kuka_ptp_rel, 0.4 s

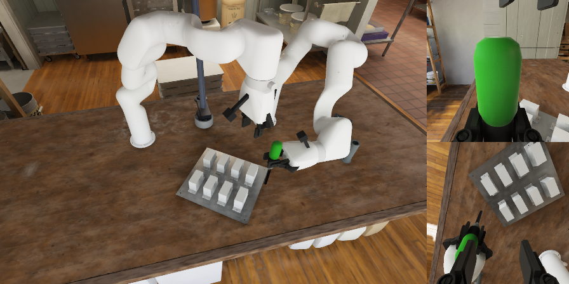R joints 48 24 -6 60 3 96 112, 479 68 1138, 0 0 -100, -94 -34 0, 52. L joints -48 26 43 125 76 82 -143, 517 143 1002, 2 -100 4, -100 -2 -1, 29. Camera 989 -172 1624, -68 16 -71, 22 98 0

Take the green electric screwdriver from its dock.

L: PTP_REL {A1 4.23, A2 -2.82, A3 3.49, A4 5.45, A5 6.03, A6 -5.12, A7 -3.18}
L: GRIP(0.0)
